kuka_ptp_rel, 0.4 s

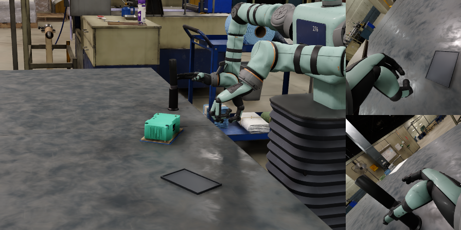R joints 47 93 -124 97 -35 -102 -59, 350 -570 129, 91 42 -2, 42 -91 -4, 81, tips 13 -10 103, 20 85 106, 5 89 105. L joints 48 81 -44 120 76 -76 79, 491 300 193, 0 0 -100, -100 0 0, 5, tips 14 -27 91, 15 -52 91, 5 -37 63. Torso joints 247. Base. Camera 944 1467 566, -25 -93 -27, -97 25 3

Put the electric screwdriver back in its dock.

END
